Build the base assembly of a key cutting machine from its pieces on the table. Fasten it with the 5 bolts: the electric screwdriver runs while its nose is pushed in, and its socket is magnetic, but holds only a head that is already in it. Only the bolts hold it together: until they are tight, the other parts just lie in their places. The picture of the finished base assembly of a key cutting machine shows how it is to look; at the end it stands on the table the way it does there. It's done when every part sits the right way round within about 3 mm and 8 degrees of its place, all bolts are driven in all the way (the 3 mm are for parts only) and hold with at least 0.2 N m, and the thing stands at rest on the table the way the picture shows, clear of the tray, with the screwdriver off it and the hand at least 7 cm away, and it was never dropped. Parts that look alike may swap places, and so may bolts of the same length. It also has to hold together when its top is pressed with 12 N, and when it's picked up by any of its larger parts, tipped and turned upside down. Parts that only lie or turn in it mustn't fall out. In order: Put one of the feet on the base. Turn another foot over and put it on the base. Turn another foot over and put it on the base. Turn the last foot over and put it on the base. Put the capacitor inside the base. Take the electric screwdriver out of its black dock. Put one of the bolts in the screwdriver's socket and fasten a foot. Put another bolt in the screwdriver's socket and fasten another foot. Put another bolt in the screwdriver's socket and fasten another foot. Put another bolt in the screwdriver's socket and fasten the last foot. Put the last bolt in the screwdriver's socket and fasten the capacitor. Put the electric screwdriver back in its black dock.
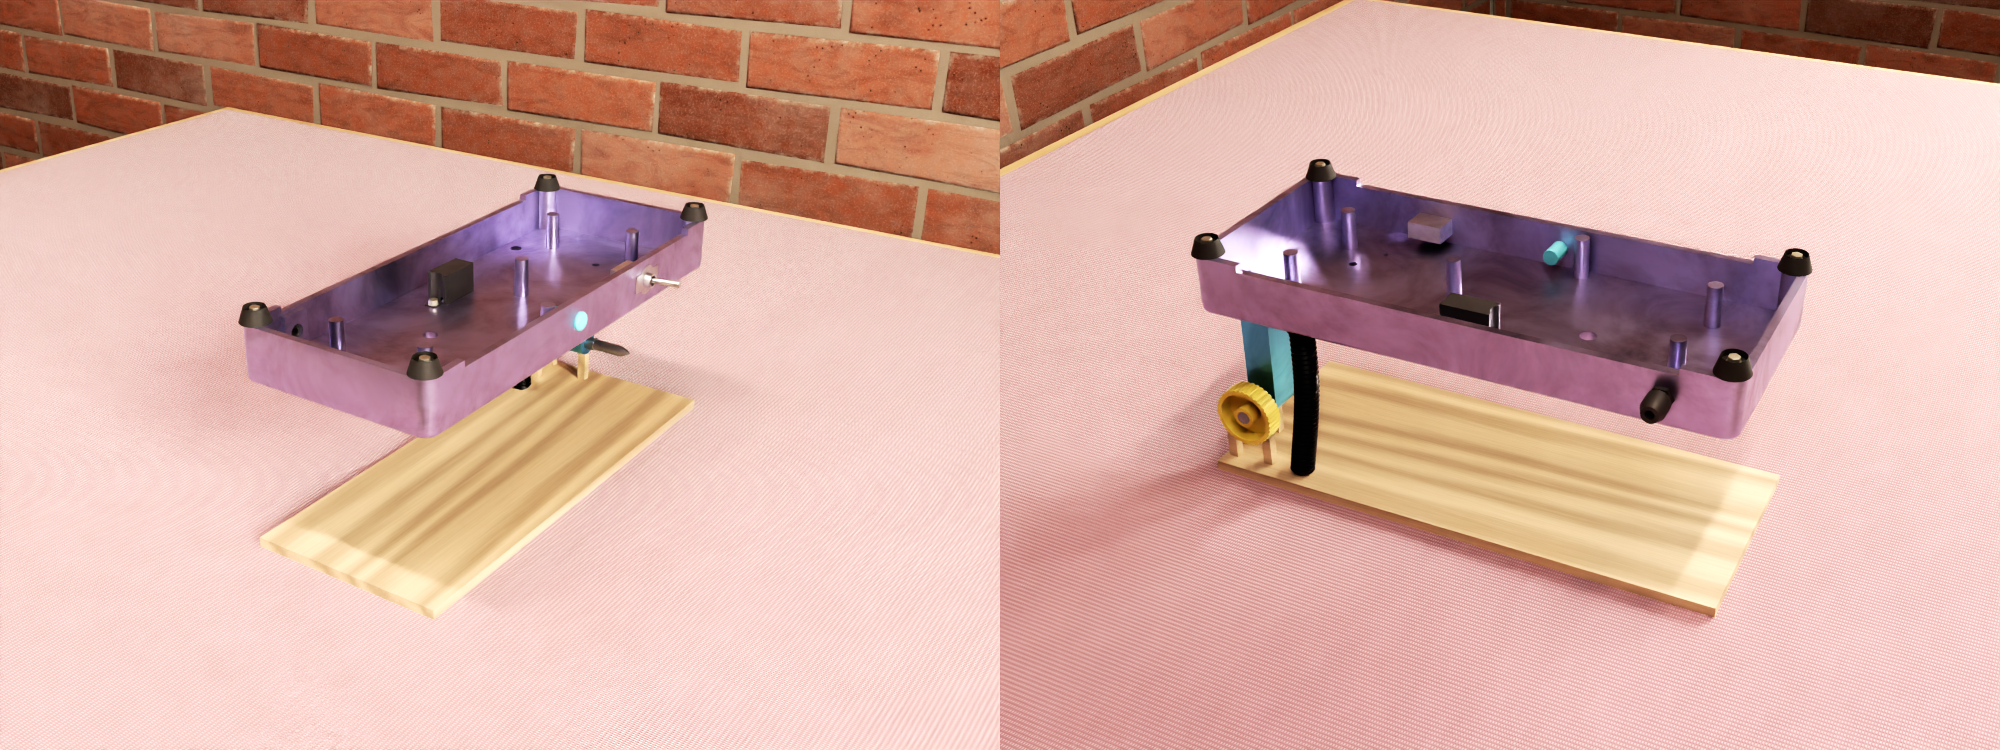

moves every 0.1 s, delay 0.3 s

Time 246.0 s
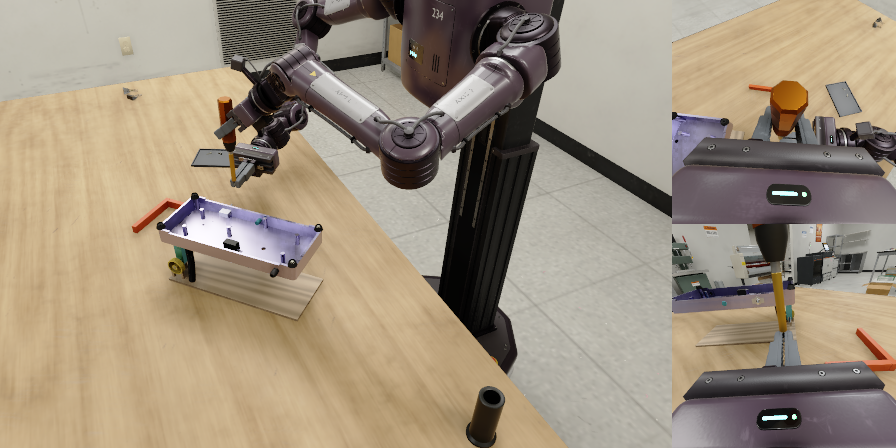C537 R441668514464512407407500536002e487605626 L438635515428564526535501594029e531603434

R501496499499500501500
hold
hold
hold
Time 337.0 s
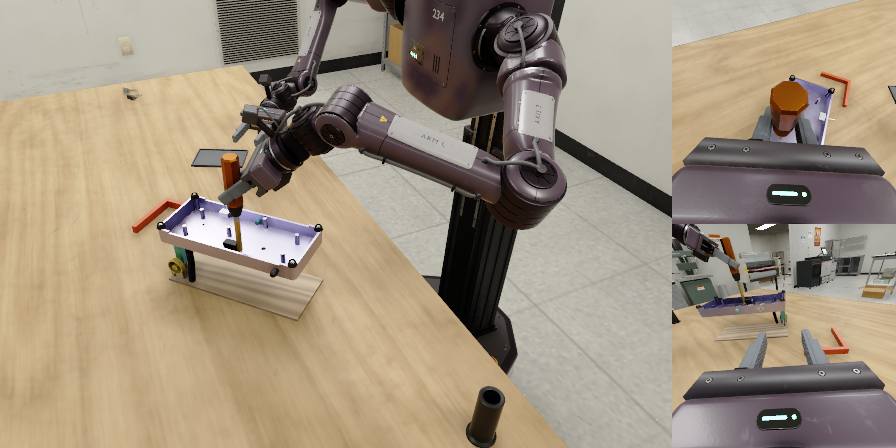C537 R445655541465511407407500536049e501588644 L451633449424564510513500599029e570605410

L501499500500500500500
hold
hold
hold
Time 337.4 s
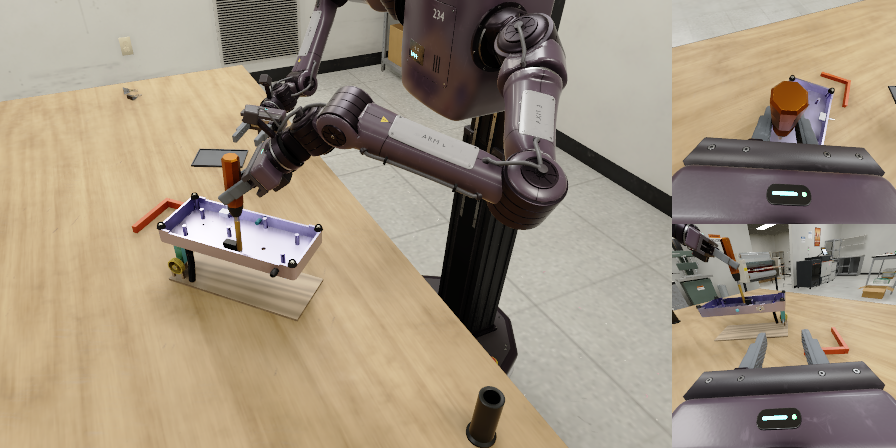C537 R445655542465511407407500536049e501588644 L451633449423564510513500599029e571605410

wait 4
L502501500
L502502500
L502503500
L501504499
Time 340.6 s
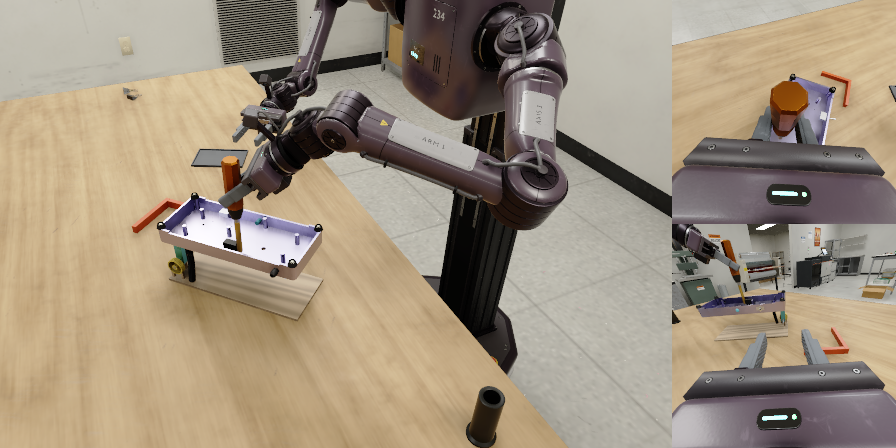C537 R445655542465511407407500536049e501588644 L451634449423564510513500599029e571606410

hold
hold
hold
hold
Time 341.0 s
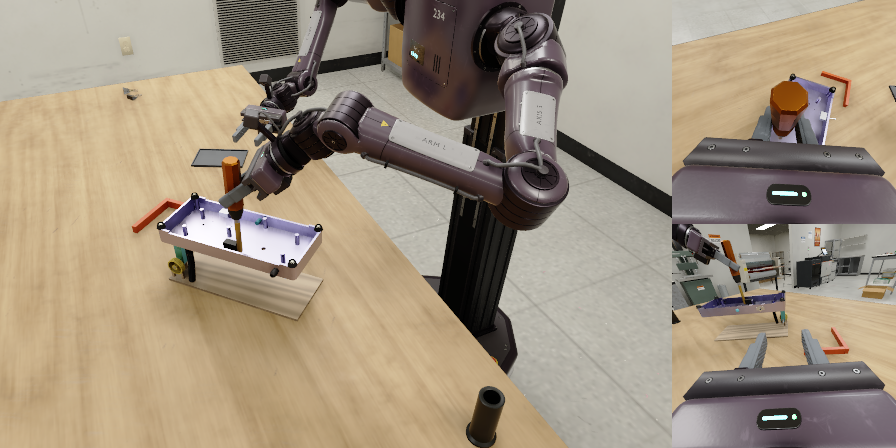C537 R445655542465511407407500536049e501588644 L451634449423563510513500599029e571606410

hold
hold
hold
L502505500
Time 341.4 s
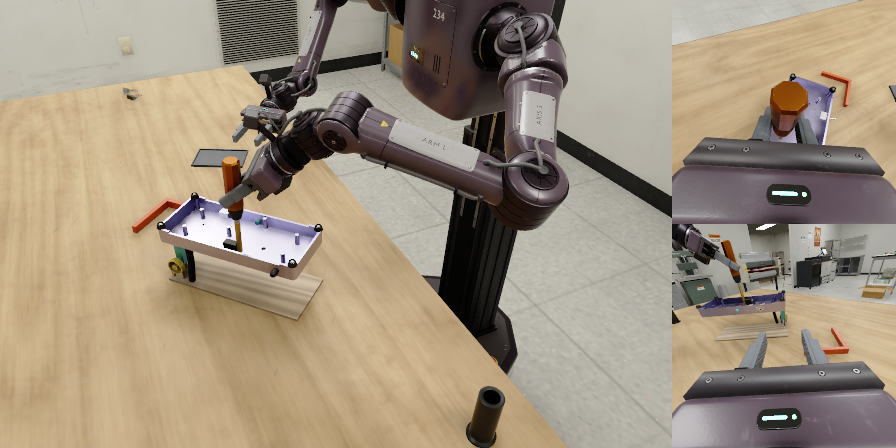C537 R445655542465511407407500536049e501588644 L451634449423564510513500599029e571606410

hold
hold
hold
hold
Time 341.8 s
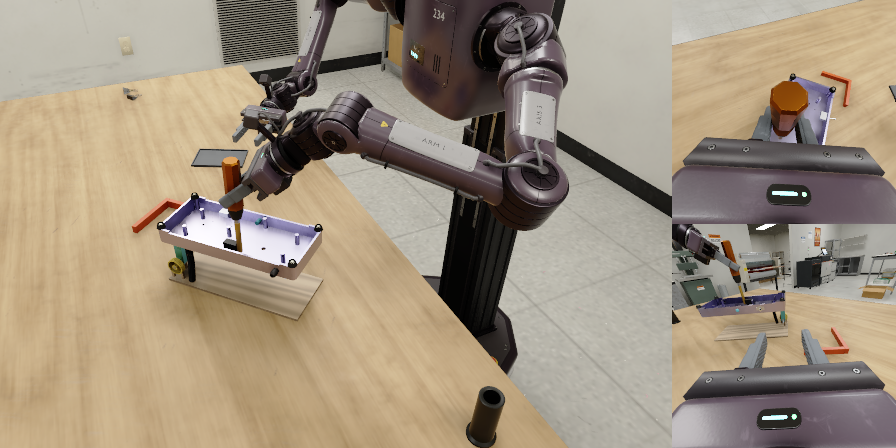C537 R445655542465511407407500536049e501588644 L451635449423563510512499599029e571606410

hold
hold
hold
hold
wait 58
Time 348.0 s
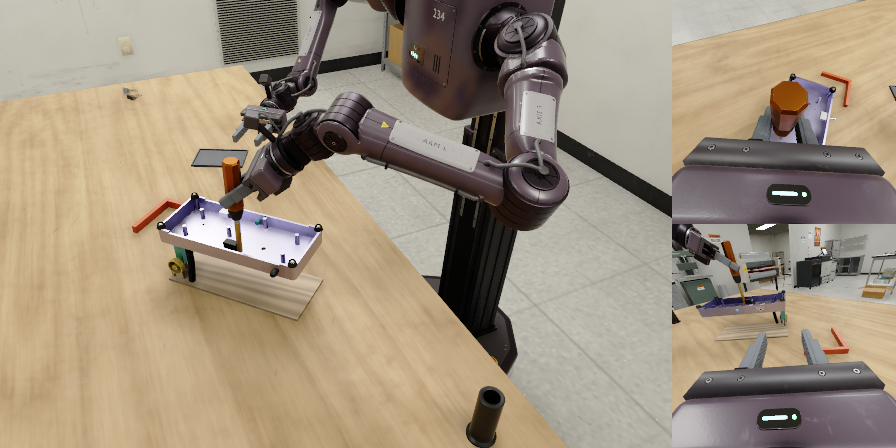C537 R445655542465511407407500536049e501588644 L451635449423563510513500599029e571606410

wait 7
L502504500
L502498500
L502491500
L503485499
L504474498
L506471497
L507472495
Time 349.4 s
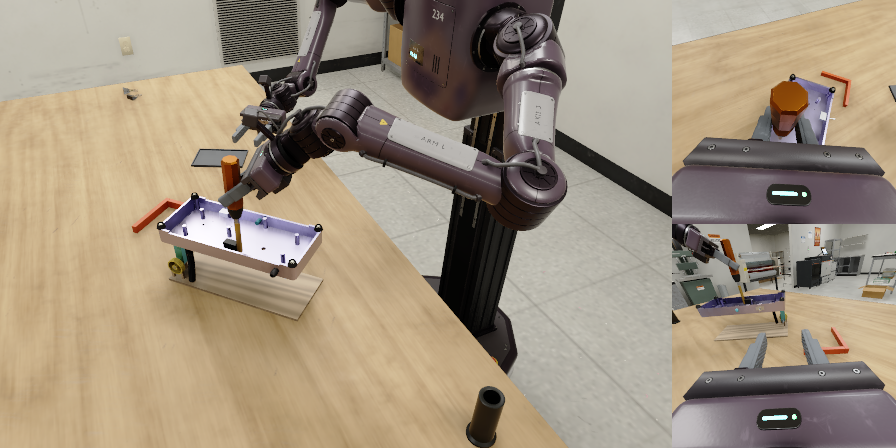C537 R445655541465511407407501536049e501588644 L451632449424564510513499599029e570605410

L511467491
L517462486
L522459482500499500500
L527460479
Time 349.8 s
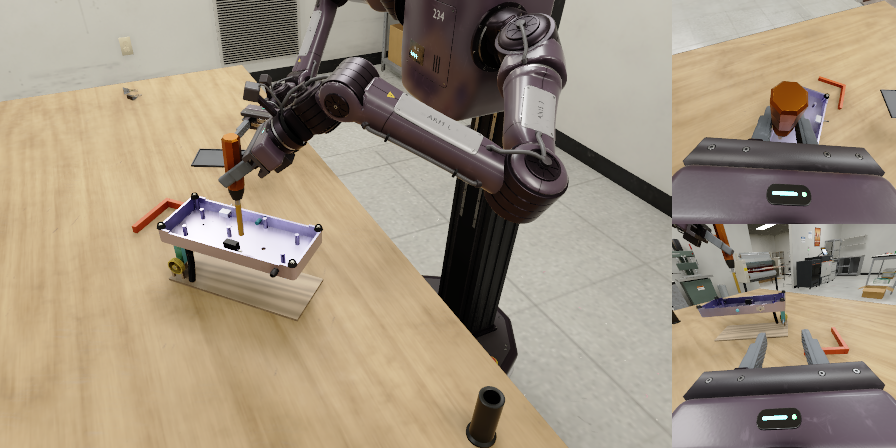C537 R445655542465511407407500536049e501588644 L453621447424564510513499599029e569601409

L531464477
L535470474
L538479471
L541487470500499500500e550481498
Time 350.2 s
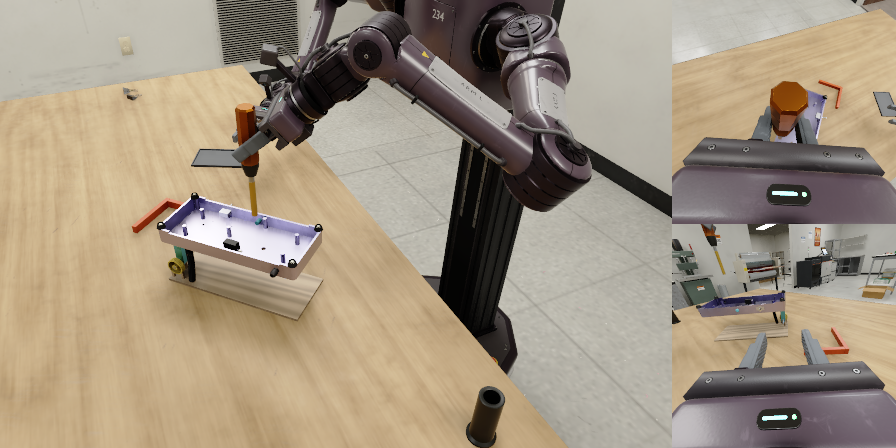C537 R445655541465511407407500536049e501588644 L465602437424564509512499599029e577592405

L542494469
L543498468e564469511
L542499469
L541499471
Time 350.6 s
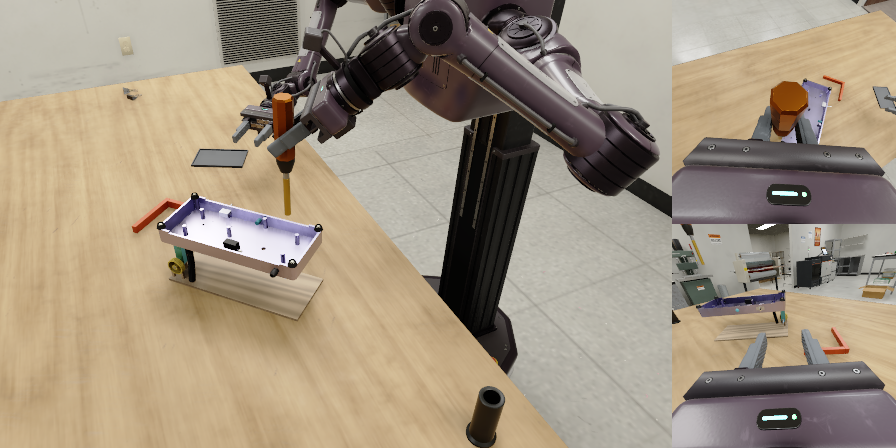C537 R445655541465511407407500536049e502589644 L482596424424564509511499599029e600583404

L540499471
L540498470500499500500
L541499470
L542500470
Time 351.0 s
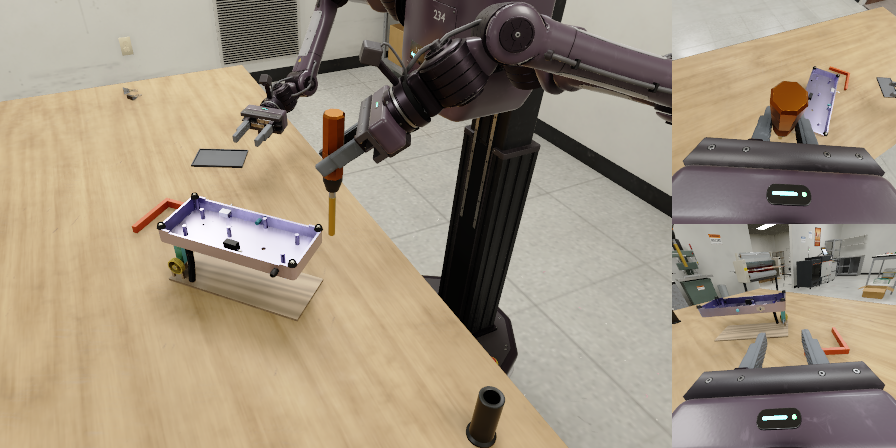C537 R446655541465511407407500536049e501588644 L498596412424564509511499599029e622569412

L542499470499499499500
L542498470
L541500470
L541505470
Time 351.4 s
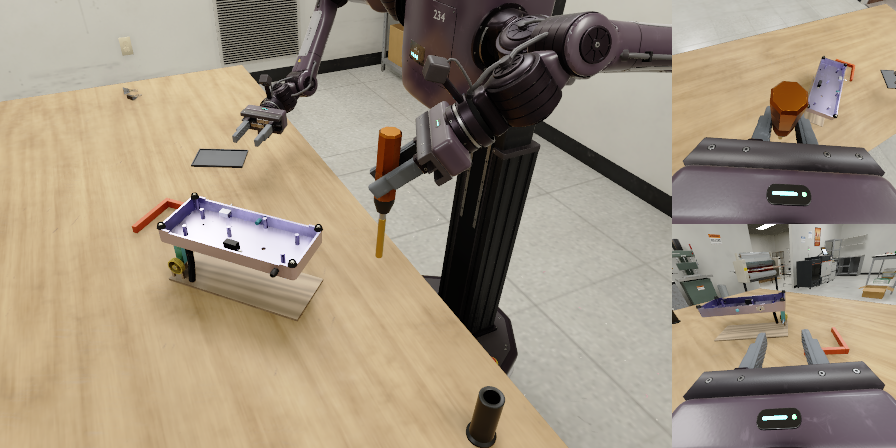C537 R445655541465511407407500536049e501589644 L516596398424564508510499599029e637559426

L539514471500499500500
L537522474
L532531478
L526537481
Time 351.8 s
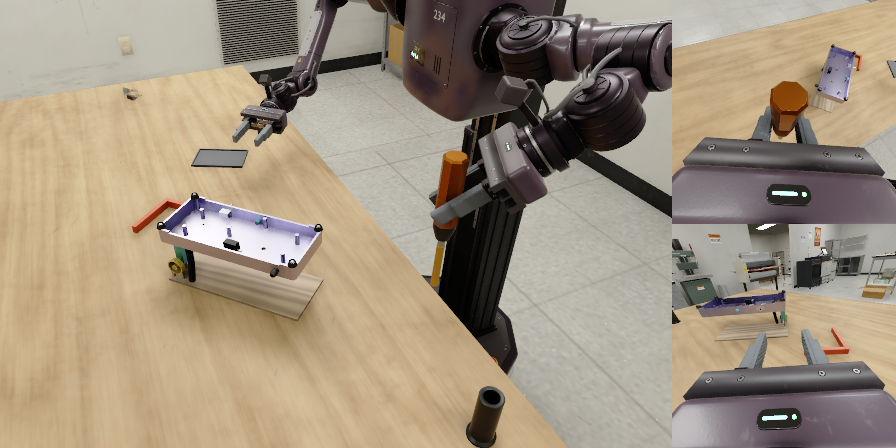C537 R445655541465511407407500536049e501589644 L536599383424565507509500600029e644555435

L522541485
L521542487500499499500
L520540488
L518536490
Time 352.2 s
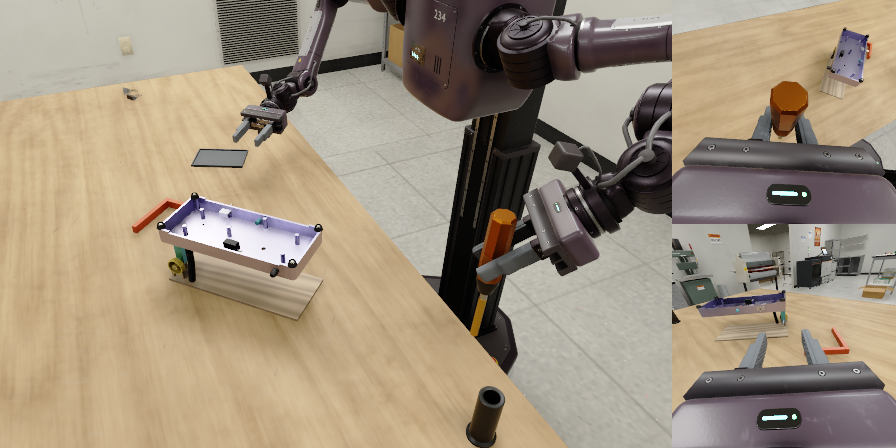C537 R445655541465511407407500536049e501589644 L548615373424565507509500600029e644556435

L512528494
L505518499
L501508501
hold
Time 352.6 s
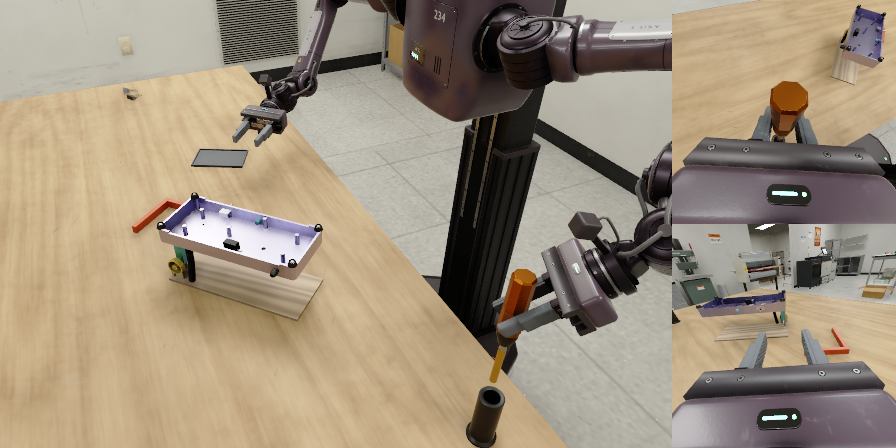C537 R446655541465511407407500536049e501589644 L555632368424565507508499600029e643559432

hold
L501498502
hold
hold
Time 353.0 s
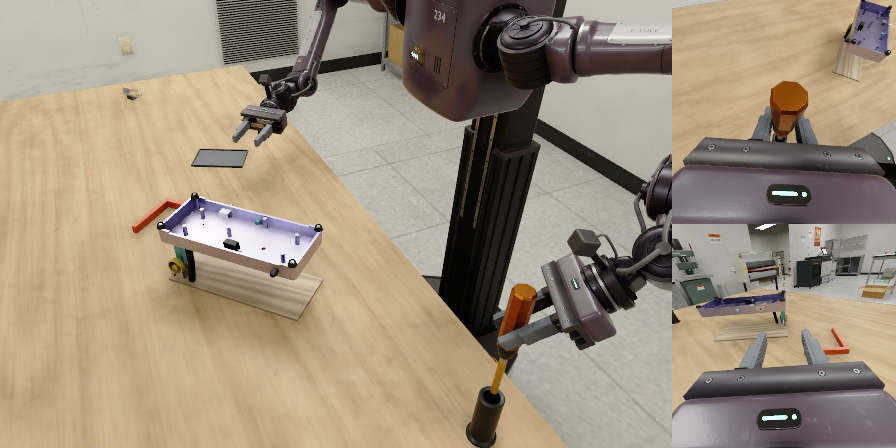C537 R445655541465511407407500536049e501589644 L555634368425565506508500600029e642560431

L501501501
L501506501
L501513501
L501519501499499500500
L500522500
L500525500
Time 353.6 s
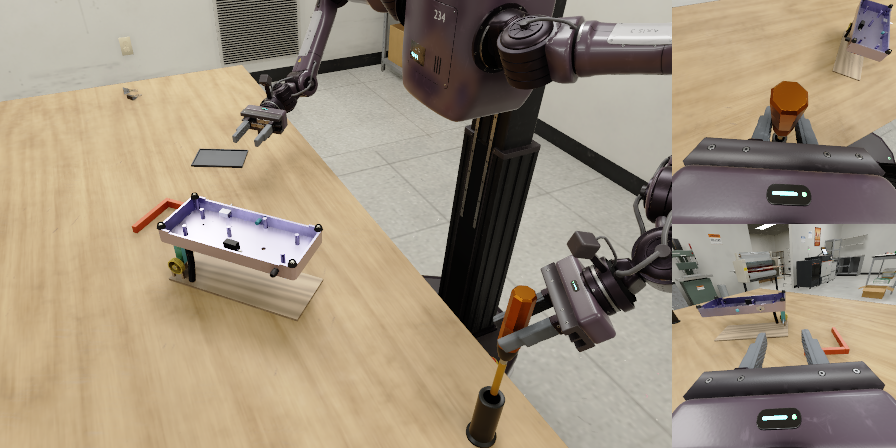C537 R445655541465511407407500536049e501589644 L555636368424565506508500600029e642560431

L500527500
L501527500
L501523500500500500500
L500516501
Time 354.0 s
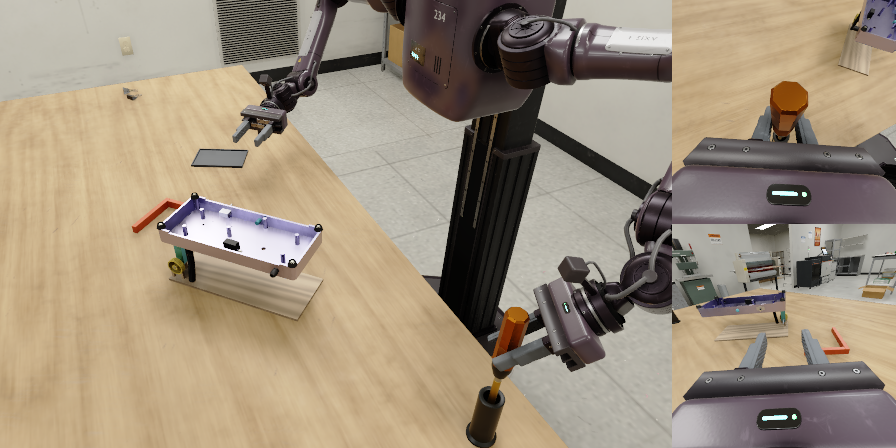C537 R445655541465511407407500536049e501589644 L555646368424565505507500600029e640564428

L500508502
hold
hold
L501498501
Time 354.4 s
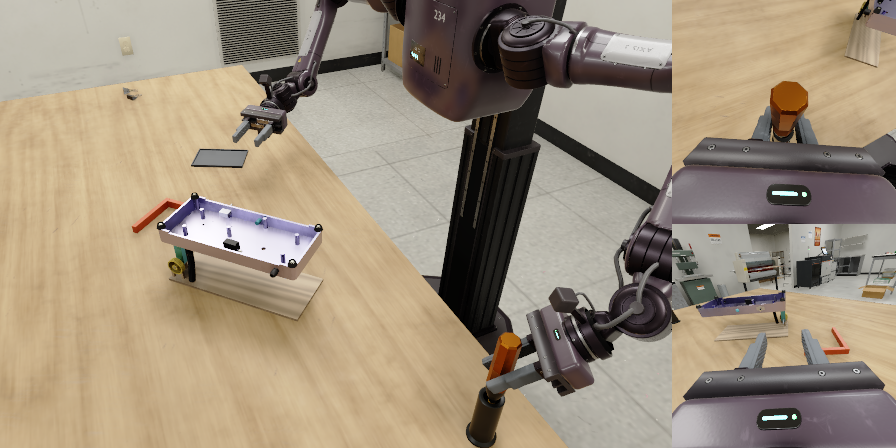C537 R445655541465511407407500536049e501589644 L555657367424565506508500600029e638568424

hold
L501500501
L502501502
L501501502
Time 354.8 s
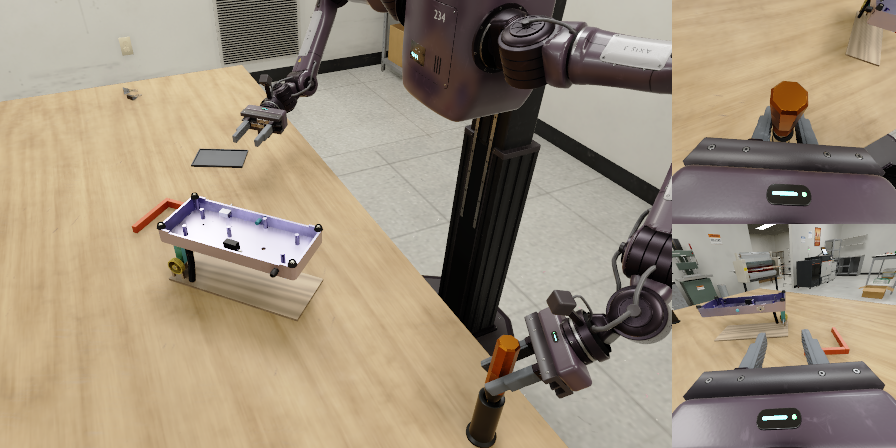C537 R445655541464511407407500536049e501589644 L555658368424565506507500600029e637568424

L501502502
L500503502
L500502502
L501502502
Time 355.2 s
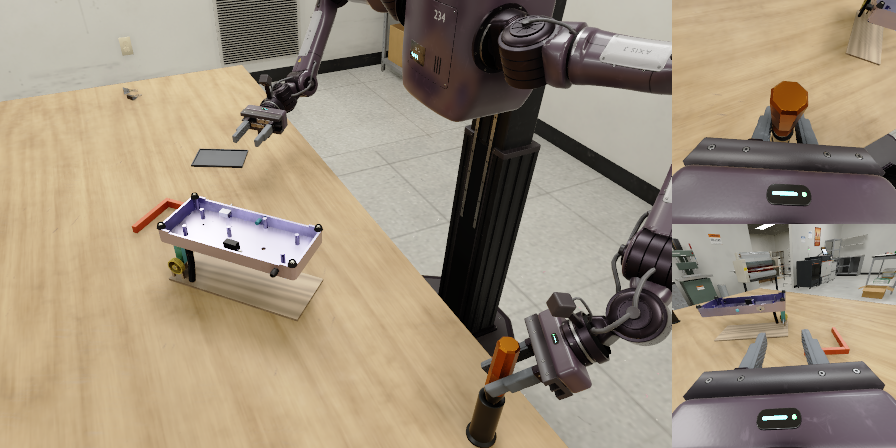C537 R445655541465511407407500536049e501589644 L555660368424565506508500600029e637568423

L501503502
L501503502
L501503502
L501499501500500500500
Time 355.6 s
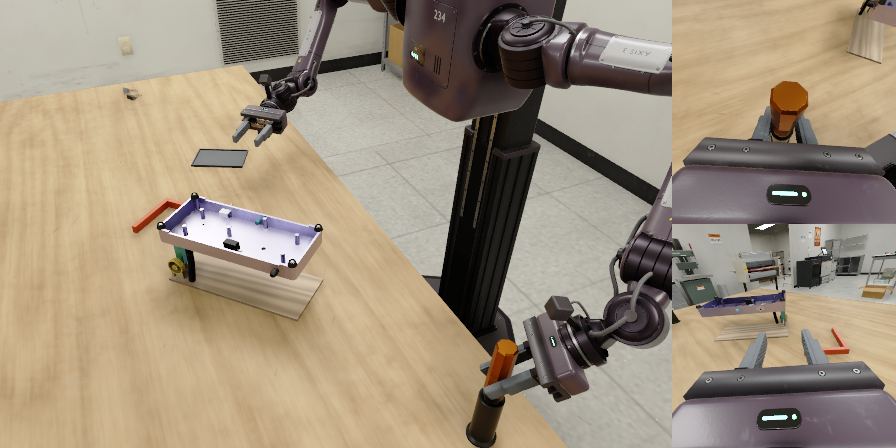C537 R445655541465511407407500536049e501589644 L555661368424565506508500600029e637569423

hold
hold
hold
hold
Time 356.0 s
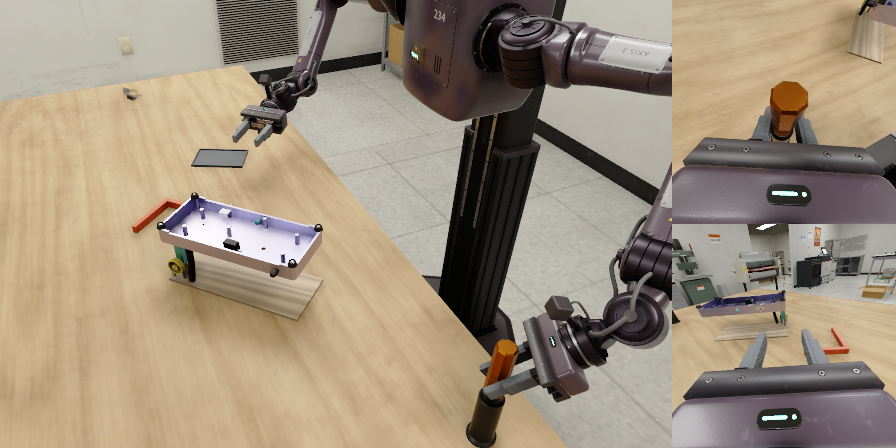C537 R445655541465511407407500536049e501589644 L555661368424565505508500600029e637569423

hold
L500499501500500500527
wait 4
L501499501
hold
hold
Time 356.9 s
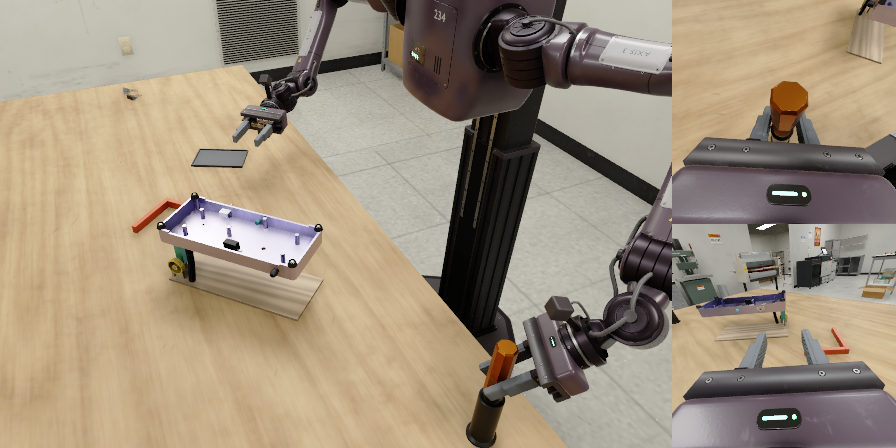C537 R445655541465511407407500536049e501589644 L555661368424565506508500600040e637569423

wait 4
L504499501
L511498500
L521497499
L531496499
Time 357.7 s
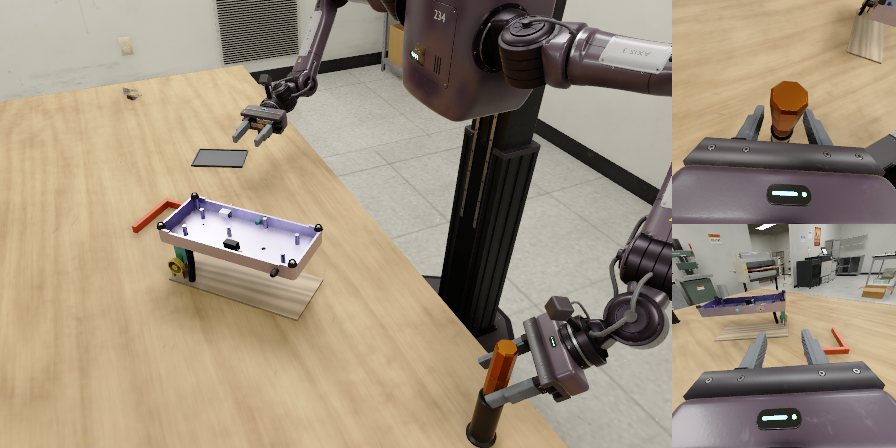C537 R445655541465511407407500536049e501589644 L555661368424565506508500600056e637569423

L532496499
L524496500
L513497500
L505499500
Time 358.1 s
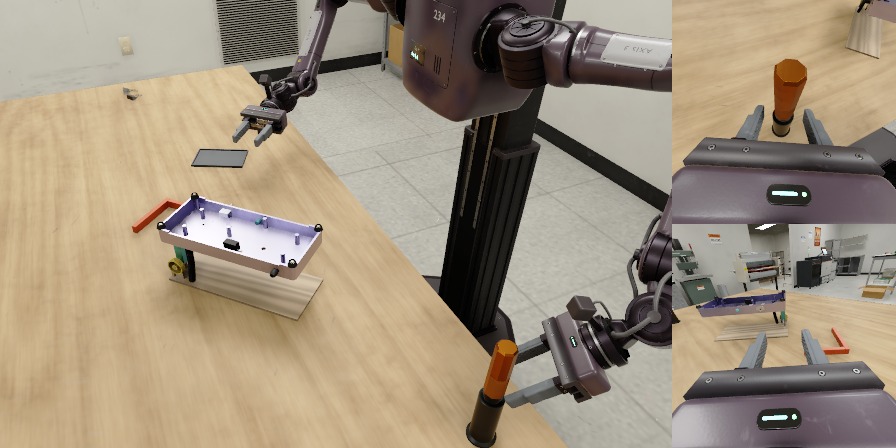C537 R445655541465511407407500536049e501589644 L565660367424565505507500600056e640566426

hold
hold
hold
hold
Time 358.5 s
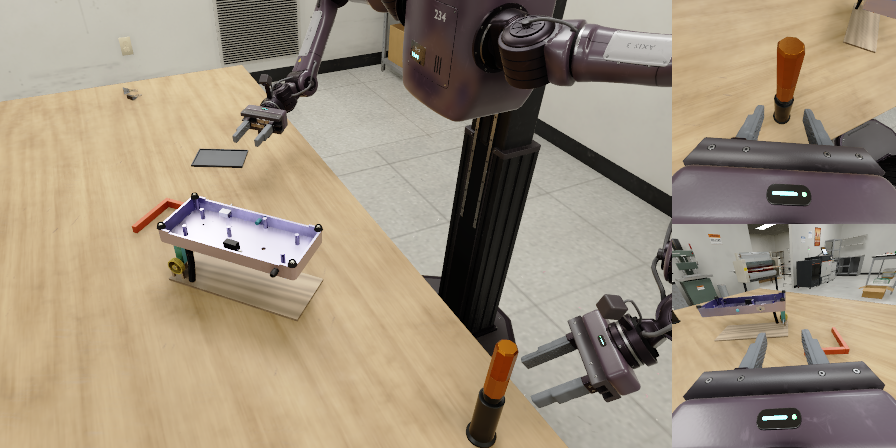C537 R445655541464511407407500536049e501589644 L570659367424565505508500600056e640566427

hold
hold
hold
hold
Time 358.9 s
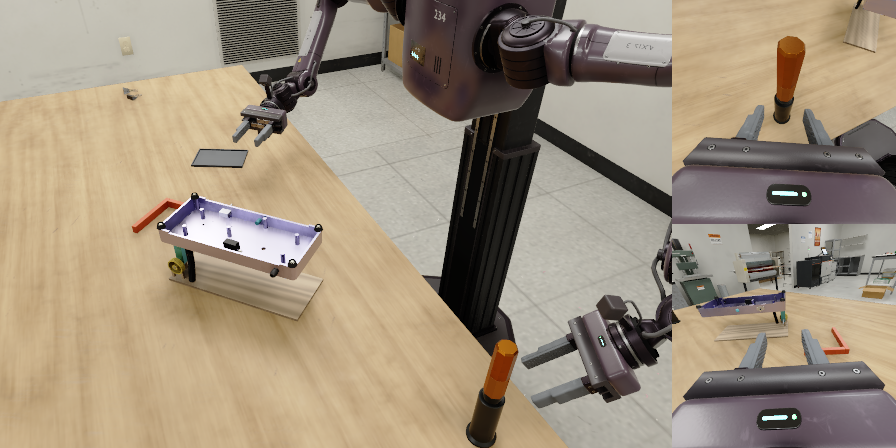C537 R445655541465511407407500536049e501589644 L570659367424565506508500600056e640566427

hold
hold
hold
hold
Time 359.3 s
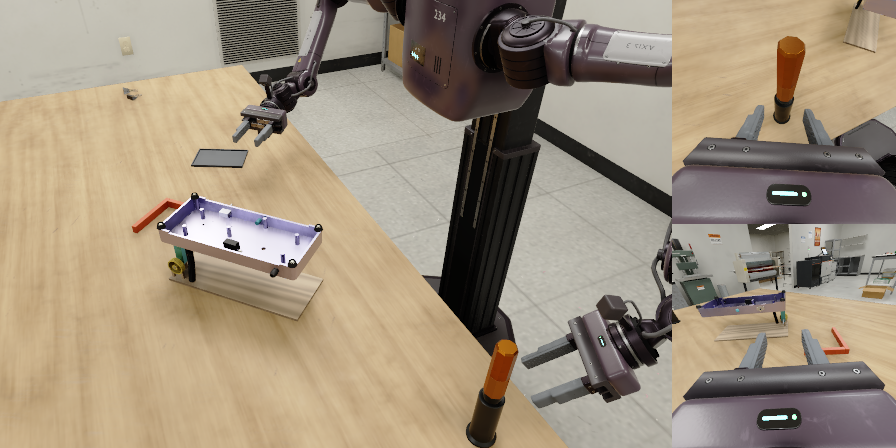C537 R445655541465511407407500536049e501589644 L570659367424565506508500600056e640566427

done
